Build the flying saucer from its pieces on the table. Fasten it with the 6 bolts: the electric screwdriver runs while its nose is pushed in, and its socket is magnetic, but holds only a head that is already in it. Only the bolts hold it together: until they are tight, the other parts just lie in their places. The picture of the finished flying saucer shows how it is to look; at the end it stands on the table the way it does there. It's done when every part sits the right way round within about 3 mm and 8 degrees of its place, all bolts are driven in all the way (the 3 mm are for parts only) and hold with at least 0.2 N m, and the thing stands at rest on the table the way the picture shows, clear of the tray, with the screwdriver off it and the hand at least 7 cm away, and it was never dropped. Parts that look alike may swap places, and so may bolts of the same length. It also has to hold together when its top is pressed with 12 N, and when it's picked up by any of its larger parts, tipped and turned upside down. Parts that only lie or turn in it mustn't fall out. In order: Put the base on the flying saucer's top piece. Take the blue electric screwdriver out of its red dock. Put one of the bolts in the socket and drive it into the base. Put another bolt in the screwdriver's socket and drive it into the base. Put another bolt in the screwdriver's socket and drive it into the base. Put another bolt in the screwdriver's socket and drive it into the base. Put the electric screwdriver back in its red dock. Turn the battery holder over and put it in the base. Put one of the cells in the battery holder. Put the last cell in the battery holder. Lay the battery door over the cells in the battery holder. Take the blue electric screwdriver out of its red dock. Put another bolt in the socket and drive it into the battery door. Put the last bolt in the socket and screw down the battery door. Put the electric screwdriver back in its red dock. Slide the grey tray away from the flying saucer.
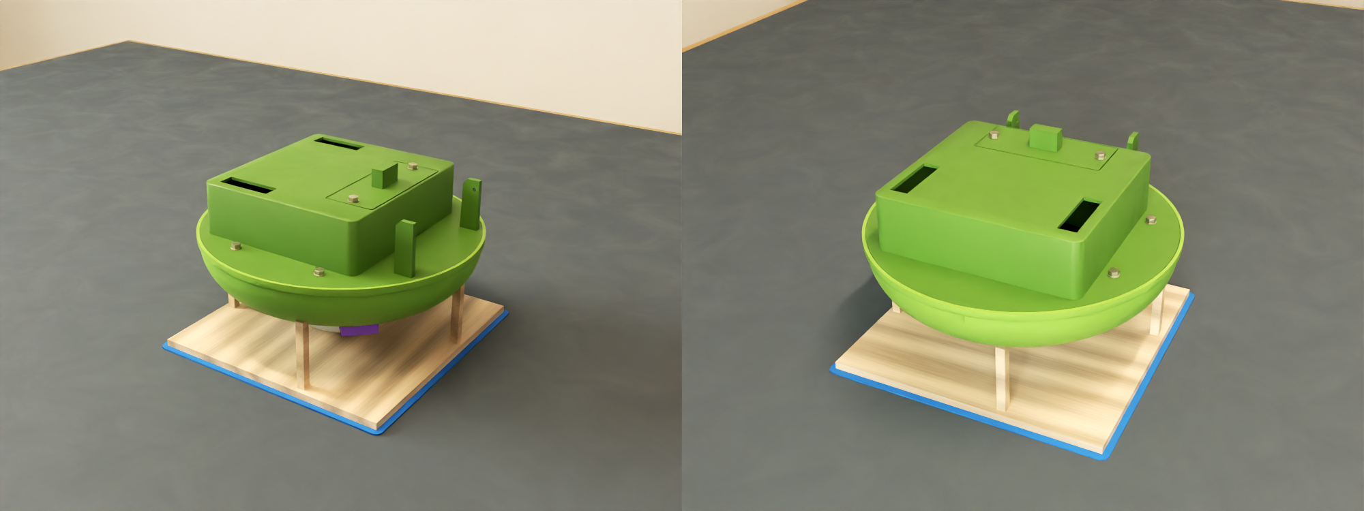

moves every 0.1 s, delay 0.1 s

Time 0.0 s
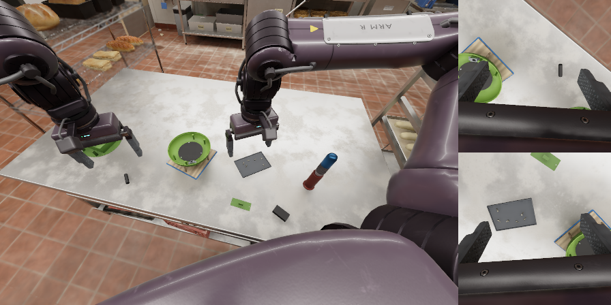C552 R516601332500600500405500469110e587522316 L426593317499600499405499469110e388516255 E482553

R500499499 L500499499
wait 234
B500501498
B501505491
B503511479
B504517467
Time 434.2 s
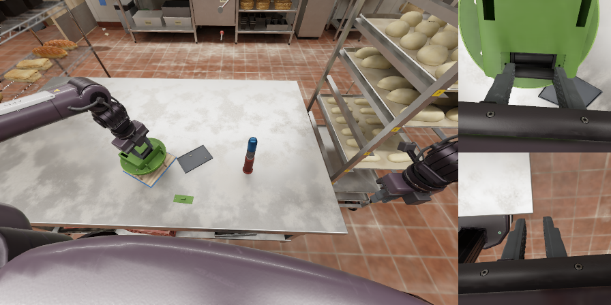C554 R614627297500600500600500500020e632545228 L417640352506599510547488587047e379549283 E510555

L499500497
L499500497499500500500
L499500497498500501500
L499500498497500502500
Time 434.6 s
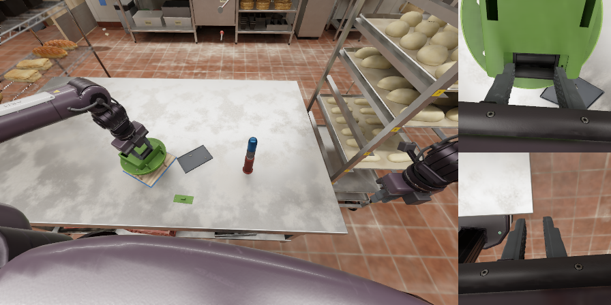C554 R614627297500600500600500500020e632545228 L416640352506599509547489588047e379549283 E510555

L500501498495500503500
L500502498495500503500e510495517
Re500500502 L500502498495500502500
L499503499497500502500e508498512
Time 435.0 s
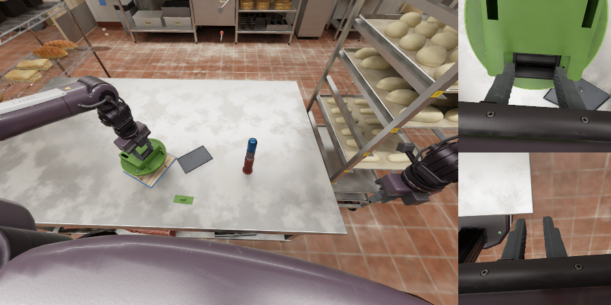C554 R614627297500600500600500500020e632545227 L416642351502600502547497588047e382549289 E510555

Re500503502 L499503499498500501500
L500502499e504497506
Re500503502 L500502499
L500500499e502497503
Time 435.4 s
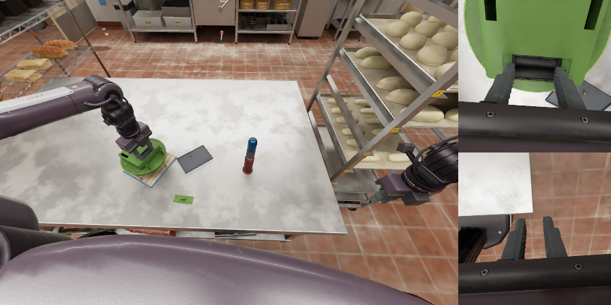C554 R613628297500600500600500500020e632545227 L416643352501600500547500588047e383550290 E510555

Re500502502
Le502498503
Re500501502
Le502498503
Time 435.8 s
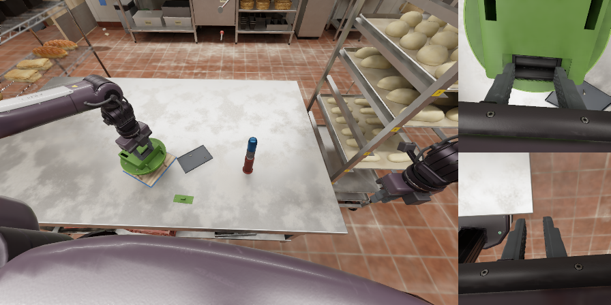C554 R614627297500600500600500500020e632545227 L416643352501600500547499588047e383549291 E510555

Re500501502
Le502498503
hold
hold
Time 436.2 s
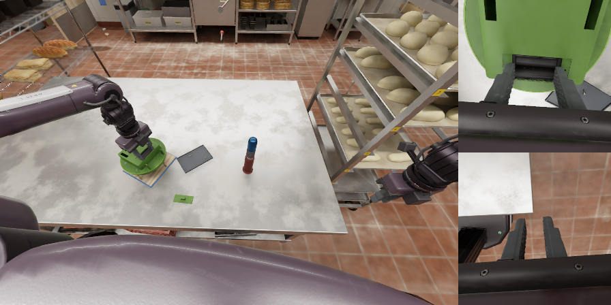C554 R614627297500600500600500500020e632544228 L416643352501600500547499588047e384548291 E510555

hold
hold
hold
hold
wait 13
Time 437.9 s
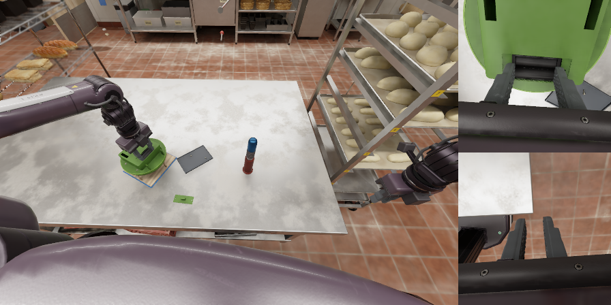C554 R614627297500600500600500500020e632544228 L416643352501600500547499588047e384548291 E510555

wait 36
L500500499500500500514
L500500499500500500503
L500499499
L500496499
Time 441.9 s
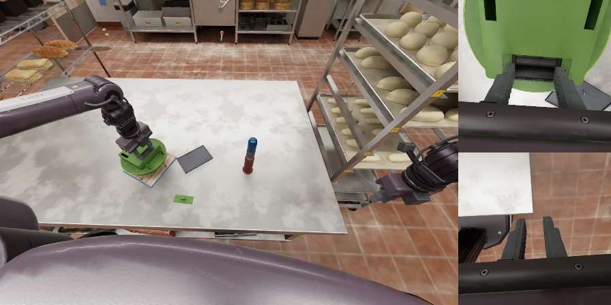C554 R614627297500600500600500500020e632544228 L417643352501600500547499588047e384548291 E510555

L501493498
L505490494500499500500
L510488488500498500500
L519490479500495500500
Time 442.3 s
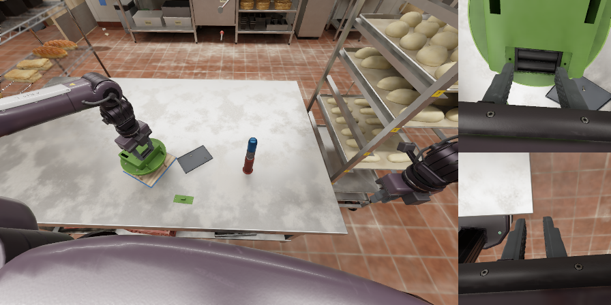C554 R614627297500600500600500500020e632544227 L418640350501600500546500589050e383548290 E510555

L527494471500493500500
L532500466500492500500
L534506465500491500480
L532515466499491500500
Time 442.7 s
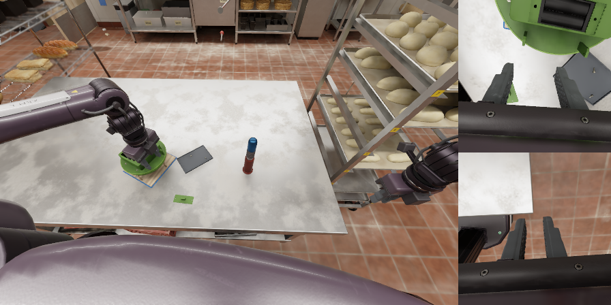C554 R614627297500600500600500500020e632544228 L430638338500600501536499593050e381548287 E510555

L530522467499491500500
L529529469500490500500e510506515
L528532472500491500500
L525531474500492500500
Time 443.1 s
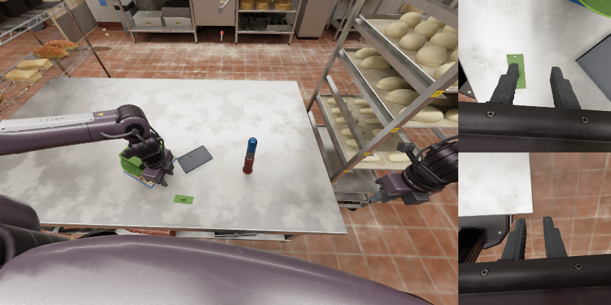C554 R614628297500600500600500500020e632545228 L444650324499600500522500597032e384551291 E510555

L521528476500492500500
L515519483500494499500
L510512489500497499500
L504505494
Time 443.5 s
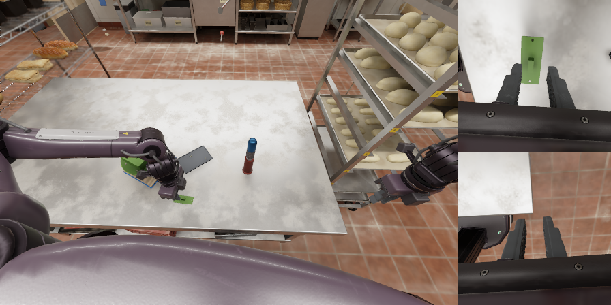C554 R613628297500600500600500500020e631544228 L452661315499600500513500599030e389557297 E510555

L500501498
hold
hold
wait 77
L500501499500500500490
